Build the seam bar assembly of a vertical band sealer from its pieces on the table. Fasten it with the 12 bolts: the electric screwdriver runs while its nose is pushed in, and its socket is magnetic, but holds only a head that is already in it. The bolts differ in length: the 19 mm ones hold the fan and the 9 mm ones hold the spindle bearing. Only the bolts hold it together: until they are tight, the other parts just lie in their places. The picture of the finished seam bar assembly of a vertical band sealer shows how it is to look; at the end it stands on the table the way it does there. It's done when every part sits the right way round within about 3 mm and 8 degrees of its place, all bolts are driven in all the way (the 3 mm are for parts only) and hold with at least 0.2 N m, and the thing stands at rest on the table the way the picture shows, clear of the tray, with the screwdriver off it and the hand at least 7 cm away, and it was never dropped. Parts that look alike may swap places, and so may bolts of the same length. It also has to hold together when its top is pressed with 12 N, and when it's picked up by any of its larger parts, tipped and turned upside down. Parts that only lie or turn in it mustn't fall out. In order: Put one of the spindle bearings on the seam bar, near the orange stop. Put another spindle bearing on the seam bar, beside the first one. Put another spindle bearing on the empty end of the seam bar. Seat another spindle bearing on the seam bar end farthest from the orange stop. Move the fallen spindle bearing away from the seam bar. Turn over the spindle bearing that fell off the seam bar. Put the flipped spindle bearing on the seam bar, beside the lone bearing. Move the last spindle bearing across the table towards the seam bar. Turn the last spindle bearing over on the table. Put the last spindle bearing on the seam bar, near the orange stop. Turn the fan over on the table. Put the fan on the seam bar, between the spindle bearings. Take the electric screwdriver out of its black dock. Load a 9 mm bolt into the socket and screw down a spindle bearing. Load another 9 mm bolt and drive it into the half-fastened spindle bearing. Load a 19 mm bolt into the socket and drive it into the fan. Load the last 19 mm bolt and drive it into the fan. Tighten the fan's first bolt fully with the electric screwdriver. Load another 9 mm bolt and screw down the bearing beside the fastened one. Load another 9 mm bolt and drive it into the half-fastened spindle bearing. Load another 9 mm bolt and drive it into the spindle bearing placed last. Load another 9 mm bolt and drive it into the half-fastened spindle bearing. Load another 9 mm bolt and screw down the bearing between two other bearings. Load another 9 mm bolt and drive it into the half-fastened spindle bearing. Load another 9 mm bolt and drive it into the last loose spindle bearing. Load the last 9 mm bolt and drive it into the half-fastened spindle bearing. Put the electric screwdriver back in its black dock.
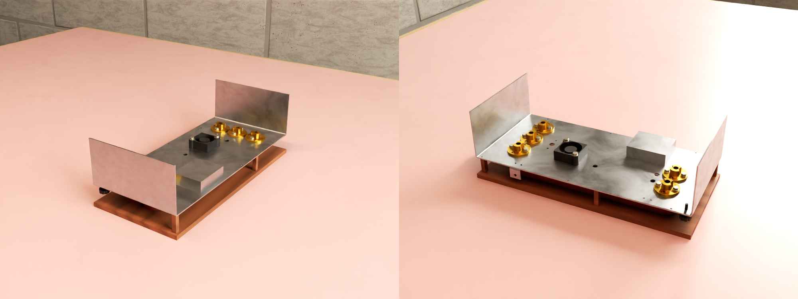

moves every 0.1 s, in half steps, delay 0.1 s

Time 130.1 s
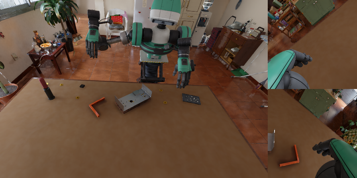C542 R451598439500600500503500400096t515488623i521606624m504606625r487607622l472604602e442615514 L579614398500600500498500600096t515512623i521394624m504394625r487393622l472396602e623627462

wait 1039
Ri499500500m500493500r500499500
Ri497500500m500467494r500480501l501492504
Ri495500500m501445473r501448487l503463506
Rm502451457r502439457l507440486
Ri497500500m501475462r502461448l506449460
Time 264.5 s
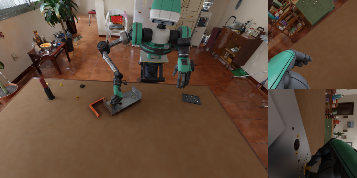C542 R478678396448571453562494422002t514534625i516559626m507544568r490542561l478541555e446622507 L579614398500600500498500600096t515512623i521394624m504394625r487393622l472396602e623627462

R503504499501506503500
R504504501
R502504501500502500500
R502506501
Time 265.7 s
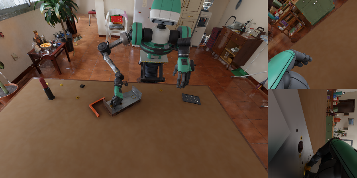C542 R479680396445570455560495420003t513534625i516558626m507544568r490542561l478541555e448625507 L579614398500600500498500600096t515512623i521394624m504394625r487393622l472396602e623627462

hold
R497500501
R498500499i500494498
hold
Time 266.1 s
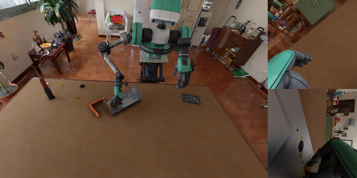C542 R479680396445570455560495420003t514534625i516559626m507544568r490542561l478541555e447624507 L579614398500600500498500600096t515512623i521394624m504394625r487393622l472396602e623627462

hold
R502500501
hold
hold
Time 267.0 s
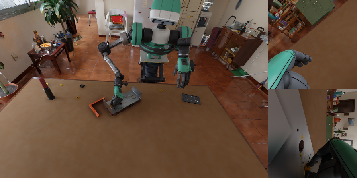C542 R479680396445571455560495420003t514534625i516559626m507544568r490542561l478541555e447624507 L579614398500600500498500600096t515512623i521394624m504394625r487393622l472396602e623627462

hold
hold
hold
hold
hold
hold
hold
Rt501506499
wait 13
Rt500506498
hold
hold
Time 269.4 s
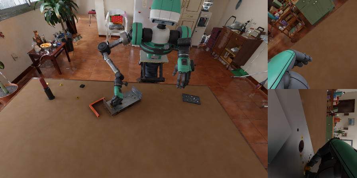C542 R479680396445571455560495420002t513534625i516559626m507544568r490542561l478541555e447624507 L579614398500600500498500600096t515512623i521394624m504394625r487393622l472396602e623627462

hold
Rt501506499
hold
hold
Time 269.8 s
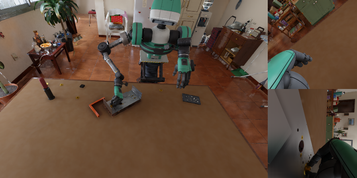C542 R479680396445571455560495420002t513534625i516559626m507544568r490542561l478541555e447624507 L579614398500600500498500600096t515512623i521394624m504394625r487393622l472396602e623627462

hold
hold
Rt502506498
hold
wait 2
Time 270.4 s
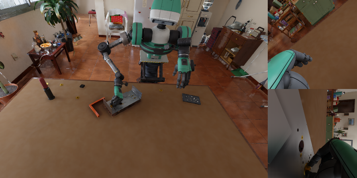C542 R479680396445571455560495420002t513534625i516559626m507544568r490542561l478541555e447624507 L579614398500600500498500600096t515512623i521394624m504394625r487393622l472396602e623627462

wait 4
Rt501504499i501496499
Rt500501500i500499500
Rt500499500i500501500
Rt500499500i500501500
Rt500498500i499502500
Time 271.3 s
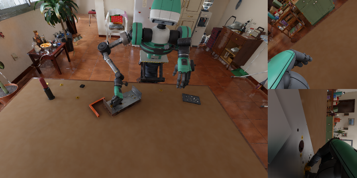C542 R479680396445571455560495420004t513533625i516559626m507544568r490542561l478541555e447624507 L579614398500600500498500600096t515512623i521394624m504394625r487393622l472396602e623627462

Rt500498500i499502500
Rt501499500m500500502r500499502l500499501
Rl500499502
Rm500500502
Rr500500501
hold
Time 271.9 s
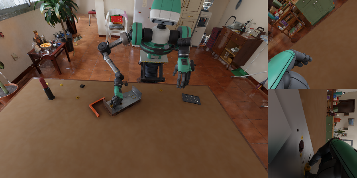C542 R479680396445571455560495420006t514532625i515562626m507544570r490541563l478540557e447624507 L579614398500600500498500600096t515512623i521394624m504394625r487393622l472396602e623627462

R498496499
R499490497
R498482499m500500501
R500474500m500500502r500500502l501500502
R500466500t501500500m500500503
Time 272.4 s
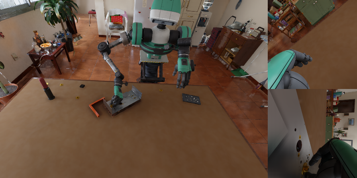C542 R479678396445571455560495420006t514532625i515562626m507544570r490541563l478540557e447624507 L579614398500600500498500600096t515512623i521394624m504394625r487393622l472396602e623627462

R500462500r500500502l500499502
R500474500
Rm500500501
hold
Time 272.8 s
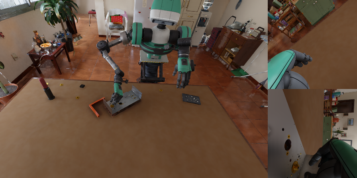C542 R479672396445570455560495420006t515532625i515562626m507544573r490541565l479539559e446621507 L579614398500600500498500600096t515512623i521394624m504394625r487393622l472396602e623627462

hold
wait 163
R497494501500502500500t500498500i500502500
R489476505500508500500
R477458506500516500500
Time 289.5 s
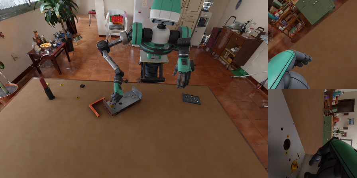C542 R478672396445571455559495420008t515531625i515563626m507544574r490541566l478539559e446621507 L579614398500600500498500600096t515512623i521394624m504394625r487393622l472396602e623627462

R459452511500526500500
R445460514500536500500
R438466517500542500500
R437470516500542500500
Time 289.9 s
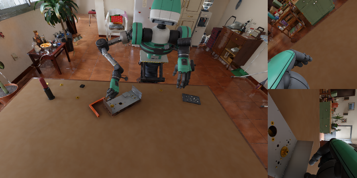C542 R469663399437571467542495410009t515530625i515564626m507544574r490541566l478539559e444617508 L579614398499600500498500600096t515512623i521394624m504394625r487393622l472396602e623627462

R436474517500542500500e498488496
R435480519502542501500
R432486520502542501500
R430494518500542500500
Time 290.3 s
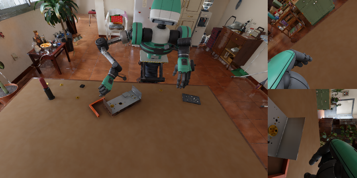C542 R456658403431571486515495401009t515530625i515564626m507544574r490541566l478539559e444615507 L579614398499600500498500600096t515512623i521394624m504394625r487393622l472396602e623627462

R428498517499542502500
R430498516499542502500
R427498516502540501500
R427500516502540501500
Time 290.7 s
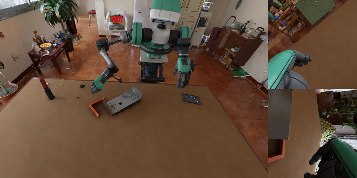C542 R441658407430571507485495401009t515530625i515564626m507544574r490541566l478539559e444616506 L579614398500600500498500600096t515512623i521394624m504394625r487393622l472396602e623627462

R428504517500542500500
R433510518500542500500
R434516516499542502500
R438524514499540502500
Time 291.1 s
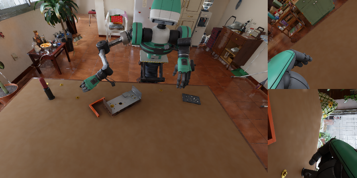C542 R427659411435571527458496409009t515530625i515564626m507544574r490541566l478539559e446619503 L579614398500600500498500600096t515512623i521394624m504394625r487393622l472396602e623627462

R442530512500540500500
R445536511500540500500
R445546511502542501500
R445552511501540503500
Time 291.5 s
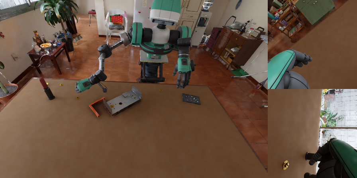C542 R415666414445571544434496425009t515530625i515564626m507544574r490541566l478539559e451624498 L579614398500600500498500600096t515512623i521394624m504394625r487393622l472396602e623627462

R445554511499540502500
R452554511499536502500
R468550508500524500500
R486540503499510502500
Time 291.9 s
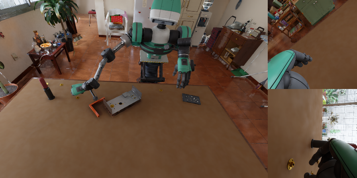C542 R406675417458571556417496444009t515530625i515564626m507544574r490541566l478539559e459628487 L579614398500600500498500600096t515512623i521394624m504394625r487393622l472396602e623627462

R494522501499502502500
hold
hold
hold
hold
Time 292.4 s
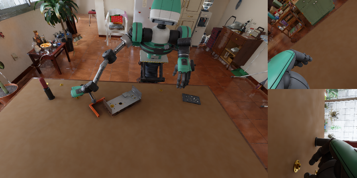C542 R404681418460571558415495448009t515530625i515564626m507544574r490541566l478539559e462629484 L579614398500600500498500600096t515512623i521394624m504394625r487393622l472396602e623627462

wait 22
R500504500
R501516498
R501524498
R498524499499498502500
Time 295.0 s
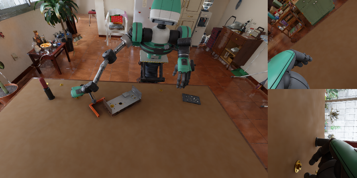C542 R404682417460571558415495448009t515530625i515564626m507544574r490541566l478539559e463630484 L579614398500600500498500600096t515512623i521394624m504394625r487393622l472396602e623627462

R496518499
R497514501
R500510500
R500510500
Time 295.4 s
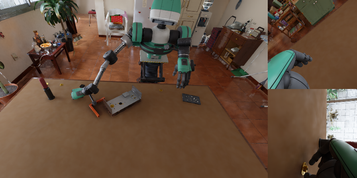C542 R404686417459571558415494447009t515530625i515564626m507544574r490541566l478539559e464631483 L579614398500600500498500600096t515512623i521394624m504394625r487393622l472396602e623627462

R500510500
R500506500
R500506500
Rt502499500
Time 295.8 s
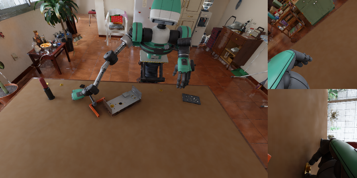C542 R404688417459571558415494447009t513530624i515564626m507544574r490541566l478539559e465631482 L579614398499600500498500600096t515512623i521394624m504394625r487393622l472396602e623627462

R499506502t502506500i501493500
hold
Ri500497499
Rt503503499i501493498
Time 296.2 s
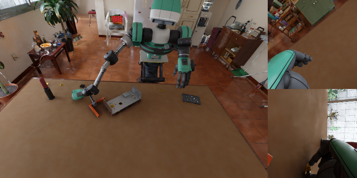C542 R404688417459571557415494447006t513532625i515562627m507544574r490541566l478539559e466631482 L580614398499600500498500600096t515512623i521394624m504394625r487393622l472396602e623627462

Rt503507498i502489497m500500499r500500499
Rt503512497i502485496m500500497r500500497l501501498
Rt503514496i502485495
Rm500500497r500500497l501501497
Rt503514496m500500497r500500497
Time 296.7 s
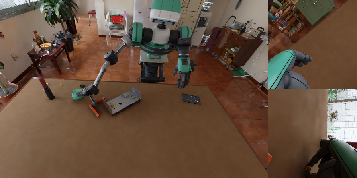C542 R404688417459571557415494447002t513533624i516558626m507544572r490541563l479540558e465631482 L580614398499600500498500600096t515512623i521394624m504394625r487393622l472396602e623627462

Rm500500497l500500498
Rm500500497r500500497l500500498
Rm500500497l500500498
Ri503485495m500500497r500501497l500500498
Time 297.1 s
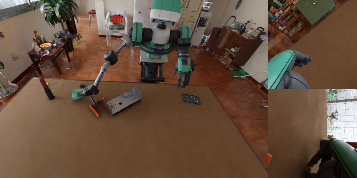C542 R404688417459571557415494447002t513534624i516558626m507544568r490541560l479540555e465631482 L580614398499600500498500600096t515512623i521394624m504394625r487393622l472396602e623627462

Rm500500497l500501498
Rm500500497l500501498
Rm500501498r499501499
Rr499501499l500501499
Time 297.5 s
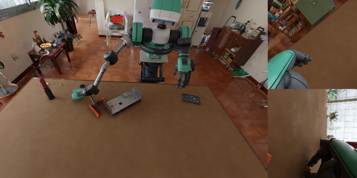C542 R404688417459571557415494447002t513534624i516557626m507544564r490542557l479541552e465631482 L580614398499600500498500600096t515512623i521394624m504394625r487393622l472396602e623627462

hold
Rr500501499
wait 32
Rt503512496i502487495
R499504502t503510497i501489496
R499496502t503509498i501490497
R501474503501498498500t502507498i501491497
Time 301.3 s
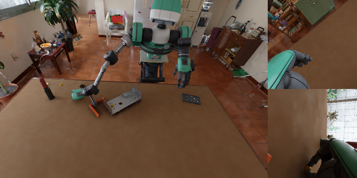C542 R404688417459571557415494447003t514534624i516557626m507545563r490543556l478542551e465631482 L580614398499600500498500600096t515512623i521394624m504394625r487393622l472396602e623627462

R502446501500494500500i502492497m500499501r500500501
R503418502500482500500t501506498i501493497r500499502l500499501e446474548
R505402503500472500500i501494498m500499502l500499502
R514398500500464500500r500499502
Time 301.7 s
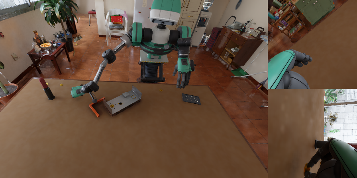C542 R404679417456571555419494442003t514533624i516557626m507544564r490543557l478541551e459629488 L579614398500600500498500600096t515512623i521394624m504394625r487393622l472396602e623627462

R527404492501462498500m500500502
R552426484501460498500r500500501l501500501
R575450478501460498500t500505499m499500502r500500501
R595478472500460500500
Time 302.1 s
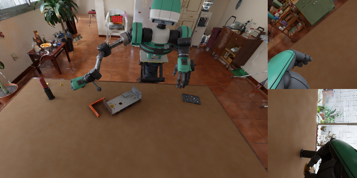C542 R407662416445571544434494426003t514533624i516557626m507544566r490542559l478541553e449621499 L579614398499600500498500600096t515512623i521394624m504394625r487393622l472396602e623627462

R602492469500462500500m500500501
R606498467501464498500r500500501l500500501
R606498467501464498500i501495499e507508490
R606500467500464500500
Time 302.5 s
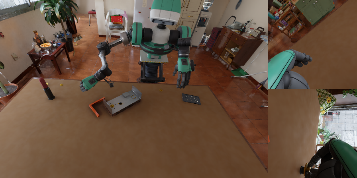C542 R429657409434571525459494409003t514532625i516557626m507544567r490542560l479541554e448621501 L579614398500600500498500600096t515512623i521394624m504394625r487393622l472396602e623627462

R606502467500464500500
R605502464500464500500i500494498
R605500464501464498500
R604498466501464498500
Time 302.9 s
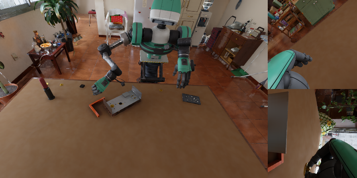C542 R450658401429570508483495402003t514533624i516557626m507544567r490542560l479541555e451624498 L579614398500600500498500600096t515512623i521394624m504394625r487393622l472396602e623627462

R602496469500464500500
R604498470498462499500e520512477
R602506469498462499500
R581534475500462500500
